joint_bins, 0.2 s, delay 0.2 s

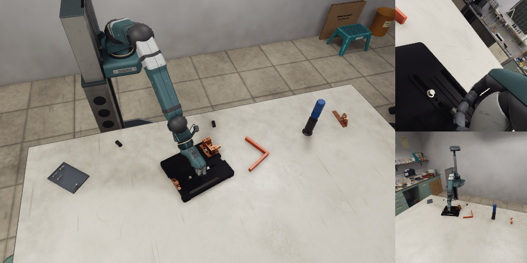R joints 73 60 79 -3 -5, 279 -675 27, -2 -14 -99, 36 -92 12, 0, tips 18 38 106, 19 51 107, 7 45 63. Torso joints 606. Base. Camera 114 -1281 1047, 17 62 -76, 97 -25 0

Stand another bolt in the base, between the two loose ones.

128 128 129 126 128 0 128 128 128 128 128 128 128 128 128 128 128 128 128
